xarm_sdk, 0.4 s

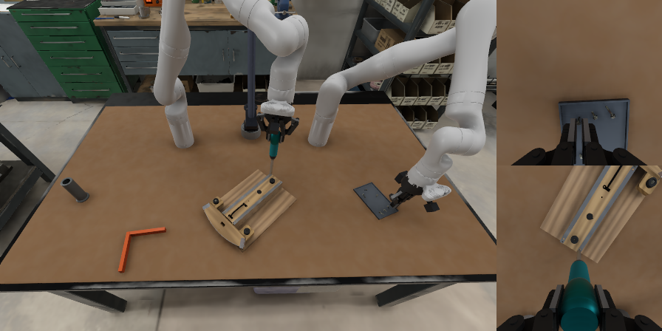R 313 71 264, -1 0 -100, -24 -97 0, 34. L 455 524 57, 0 0 -100, 31 -95 0, 5. Camera 879 -33 772, -65 1 -76, 2 100 0
right.set_servo_cartesian([313.3, 71.0, 264.0, 179.8, 0.4, -14.1])
right.set_gripper_position(336)
left.set_servo_cartesian([455.4, 524.4, 57.4, 179.8, 0.2, 17.8])
left.set_gripper_position(55)

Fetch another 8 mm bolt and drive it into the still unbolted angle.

right.set_servo_cartesian([313.3, 71.1, 265.0, 179.8, 0.4, -14.1])
right.set_gripper_position(0)
left.set_servo_cartesian([455.1, 524.3, 54.9, 180.1, 0.0, 17.8])
left.set_gripper_position(77)
